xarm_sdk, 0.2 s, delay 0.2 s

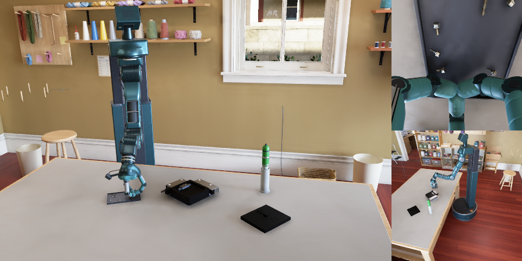R 554 -66 770, 3 14 -99, -85 52 5, 0, tips 0 -9 137, 8 4 137, -6 4 135. Base. Camera 2071 -161 1548, -92 24 -30, 26 97 -3
arm.set_servo_cartesian([553.8, -65.7, 770.4, 177.2, 7.7, -121.6])
arm.set_gripper_position(0)
arm.move_thumb(0.0, -8.8, 136.6)
arm.move_index(7.7, 4.5, 136.8)
arm.move_middle(-6.2, 3.6, 134.7)
base.move(0.0, 0.0, 0.0)

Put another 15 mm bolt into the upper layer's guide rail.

arm.set_servo_cartesian([553.7, -65.0, 778.5, 179.5, 3.1, -121.4])
arm.set_gripper_position(2)
arm.move_thumb(0.0, -5.5, 133.7)
arm.move_index(2.7, 2.5, 132.9)
arm.move_middle(-3.8, 2.4, 133.3)
